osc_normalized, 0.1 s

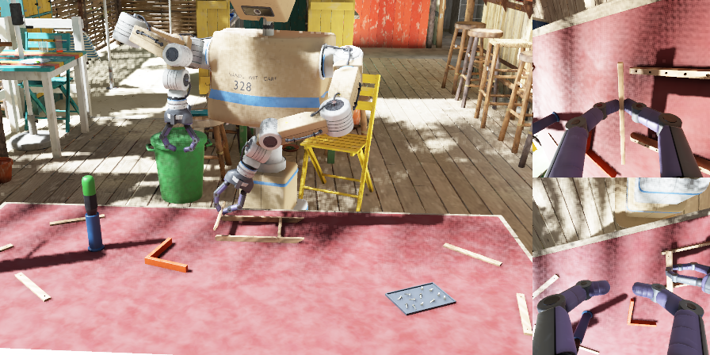R 347 -188 221, 0 0 -100, 0 100 0, 27, tips 0 -22 130, 0 21 130. L 384 -33 57, 13 -48 -87, -23 84 -50, 0, tips 0 9 143, 0 -7 143. Base. Camera 1900 614 828, -88 -29 -37, -31 95 0

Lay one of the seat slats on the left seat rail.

[0.000, 0.000, 0.000, 0.000, 0.000, 0.000, 0.57, 0.000, 0.000, 0.000, 0.000, 0.000, 0.000, -0.001, 0.005, -0.008, 0.000, 0.000, 0.000, 1.00, 0.000, 0.000, 0.000, 0.000, 0.000, 0.000, 0.000, 0.000, 0.000]
